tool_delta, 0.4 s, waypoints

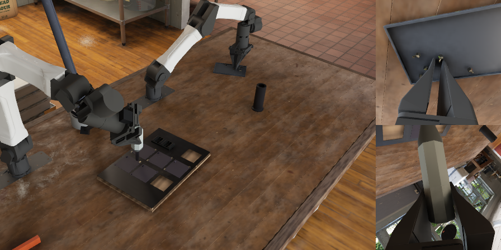R -115 682 845, 74 57 36, -7 -47 88, 34. L 252 868 1615, 1 100 0, -84 1 54, 11. Camera 883, 2 60 80, 100 -4 0

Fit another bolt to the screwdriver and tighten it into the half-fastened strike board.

R500500500500499500490 L500501500500500500495
